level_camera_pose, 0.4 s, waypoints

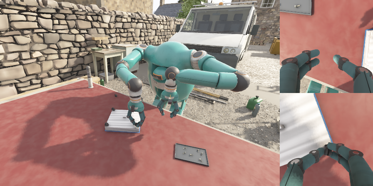R -11 493 643, 3 100 0, 93 -3 -36, 8, tips 0 -12 145, 12 10 146, -12 15 146. L 164 440 664, 0 100 0, -98 0 21, 30, tips 0 24 145, 12 -23 146, -12 -23 147. Base. Camera 1312, 1 43 90, 100 -2 0
R497623411503600500593497464008t500500500i500500500m500500500 L541610416500600500402500521030t500500500i500500500m500500500 B500500500

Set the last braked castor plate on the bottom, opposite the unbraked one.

R497624411504600501593497464000t500504498i500500499m500491496 Li500500501
